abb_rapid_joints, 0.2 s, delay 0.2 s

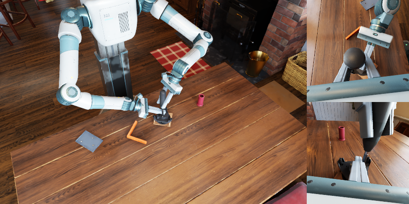R joints 61 28 -115 99 -49 -20 -67, 555 75 92, 39 82 -42, 90 -43 0, 0. L joints 56 36 -69 107 75 -69 -22, 568 51 199, 5 -49 -87, -100 -9 0, 37. Torso joints 836. Base. Camera 1318 -409 1220, -58 31 -75, 49 87 -2
T_ROB_R: MoveAbsJ [61.4,28.0,-115.4,98.5,-49.0,-20.1,-66.9], vmax, fine, tool0;
T_ROB_R: g_MoveTo 0.0;
T_ROB_L: MoveAbsJ [56.2,36.1,-69.0,106.9,74.7,-69.3,-22.2], vmax, fine, tool0;
T_ROB_L: g_MoveTo 36.8;
Set_torso [836.2];
Set_base [0.0,0.0,0.0];

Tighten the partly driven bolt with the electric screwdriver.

T_ROB_R: MoveAbsJ [61.6,27.8,-115.9,98.3,-48.4,-20.1,-67.0], vmax, fine, tool0;
T_ROB_L: MoveAbsJ [56.0,36.0,-69.0,106.7,74.6,-69.1,-22.4], vmax, fine, tool0;
T_ROB_L: g_MoveTo 0.0;
Set_base [0.0,-0.1,0.0];
